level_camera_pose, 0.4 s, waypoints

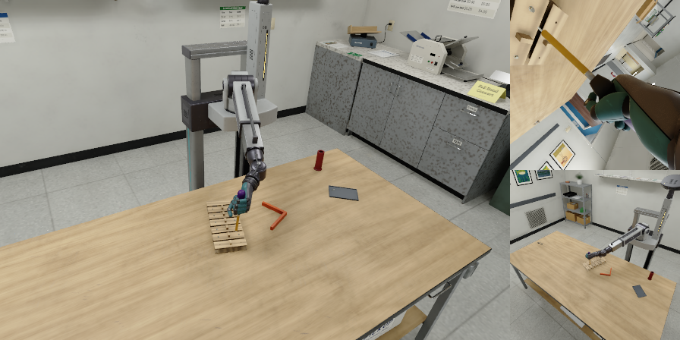R -56 856 1019, -87 8 -49, 49 30 -82, 0, tips 35 65 102, 19 32 73, 5 29 74, -8 26 68, -20 28 66. Base. Camera 1815, 4 55 84, 100 -6 0
R486714505413508451549530418000t500500500i500500500m500500500r500500500l500500500 B500500500

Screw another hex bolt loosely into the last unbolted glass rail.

R469714495412511454547521414000t498503499i502499495r501501495l502501486
